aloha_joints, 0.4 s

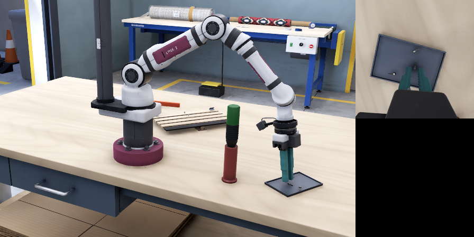R joints 84 52 85 -18 40 23, 29 -503 27, -7 -16 -99, -93 37 0, 13. Camera -1171 -719 600, 85 42 -32, 44 -90 2
[1.474, 0.908, 1.484, -0.321, 0.700, 0.409, 0.16]

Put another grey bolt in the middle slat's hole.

[1.477, 0.927, 1.485, -0.311, 0.675, 0.390, 0.16]
